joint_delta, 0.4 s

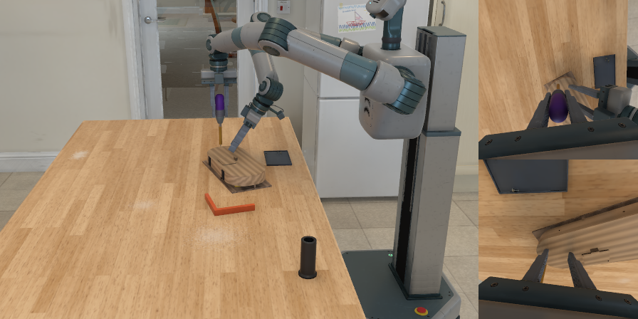R joints 110 15 -122 121 -118 72 -57, 600 -61 837, 52 -9 -85, 17 99 0, 50. L joints 116 -6 -118 66 -53 76 -29, 649 -105 951, 0 1 -100, -100 0 0, 34. Torso joints 591. Base. Camera 646 1947 1562, -3 -93 -36, -100 4 -1

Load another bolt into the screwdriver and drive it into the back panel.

L498493501491501503500490 B500500500
